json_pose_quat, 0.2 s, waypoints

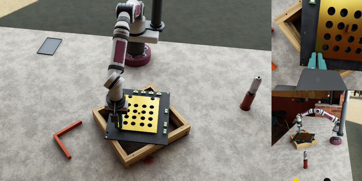R 529 12 92, -1 1 -100, -5 100 1, 5. Camera 1135 170 966, -67 -10 -73, -15 99 0
{"arm": {"position": [0.529, 0.012, 0.092], "rotation": [0.005, 0.023, -1.000, -0.006], "gripper": 0.005}}

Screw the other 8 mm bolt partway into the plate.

{"arm": {"rotation": [0.004, -0.037, -0.999, -0.006], "gripper": 0.012}}
